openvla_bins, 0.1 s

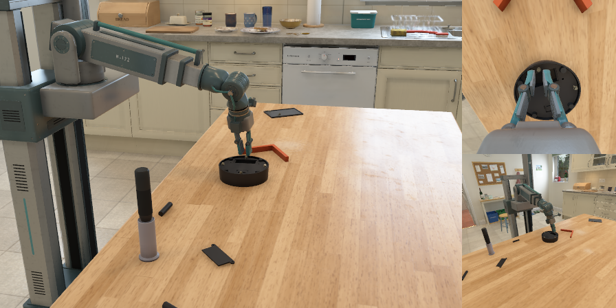R 44 -15 1726, 14 82 56, 91 11 -39, 14. Base. Camera 674, -2 -93 -36

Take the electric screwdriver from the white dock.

128 128 128 128 128 128 39 128 128 128
